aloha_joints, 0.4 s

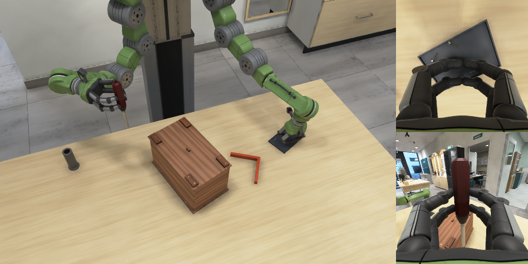R joints 54 -13 59 82 137 -116 78, 479 -325 1196, 71 70 7, 71 -71 -3, 23, tips 19 -20 145, 18 19 145, -18 19 145, -18 -20 145. L joints 19 29 30 30 37 -121 -73, 558 378 780, -17 2 -98, 9 100 0, 0, tips 18 8 129, 18 -6 128, -18 -7 129, -18 8 129. Torso joints 687. Base. Camera 1341 -361 1988, -61 23 -76, 34 94 0
[0.326, 0.502, 0.527, 0.523, 0.651, -2.113, -1.267, 0.00, 0.018, 0.008, 0.129, 0.018, -0.006, 0.128, -0.018, -0.007, 0.129, -0.018, 0.008, 0.129, 0.945, -0.227, 1.036, 1.423, 2.395, -2.026, 1.370, 0.18, 0.019, -0.020, 0.145, 0.018, 0.019, 0.145, -0.018, 0.019, 0.145, -0.018, -0.020, 0.145, 0.687, 0.000, 0.000, 0.000]

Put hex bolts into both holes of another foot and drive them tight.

[0.326, 0.507, 0.524, 0.519, 0.651, -2.114, -1.266, 0.00, 0.018, 0.007, 0.129, 0.018, -0.005, 0.128, -0.018, -0.005, 0.129, -0.018, 0.006, 0.129, 0.944, -0.227, 1.036, 1.424, 2.395, -2.025, 1.371, 0.06, 0.019, 0.002, 0.136, 0.018, -0.016, 0.127, -0.018, -0.016, 0.127, -0.018, 0.014, 0.128, 0.687, 0.000, 0.000, 0.000]
